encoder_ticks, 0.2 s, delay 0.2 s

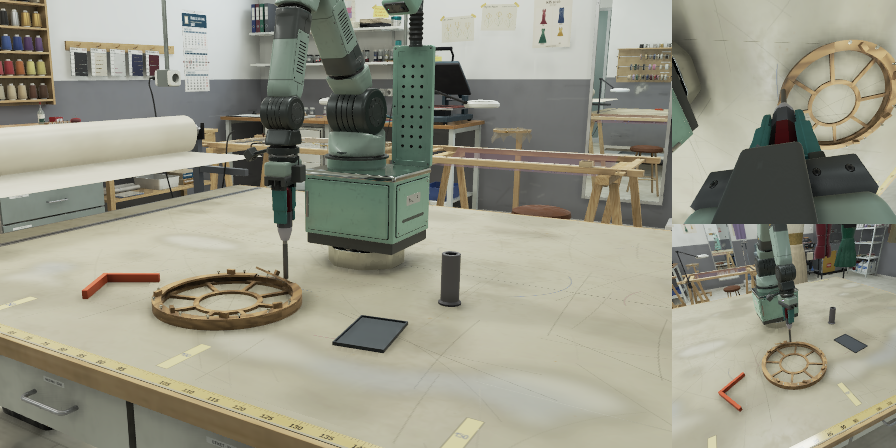R joints 2 25 2 140 -3 14 -100, 306 -33 167, 0 0 -100, 98 21 0, 32. Camera 1460 827 465, -83 -52 -22, -53 85 0
2076,2335,2072,3646,2012,2211,915,32

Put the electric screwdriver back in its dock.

2075,2349,2071,3649,2012,2193,916,1
